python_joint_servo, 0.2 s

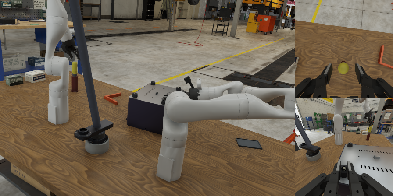R joints -54 84 -78 113 7 54 97, 338 -138 192, -39 89 -24, 91 40 -1, 15. L joints -38 11 19 117 -42 39 77, 406 618 239, 49 8 -87, 16 -99 0, 57. Camera -730 -706 627, 79 51 -35, 57 -82 10
right.servo_j([-0.937, 1.468, -1.353, 1.969, 0.119, 0.941, 1.687])
right.gripper.move(0.015)
left.servo_j([-0.660, 0.192, 0.331, 2.046, -0.740, 0.676, 1.351])
left.gripper.move(0.057)

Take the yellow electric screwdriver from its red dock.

pass
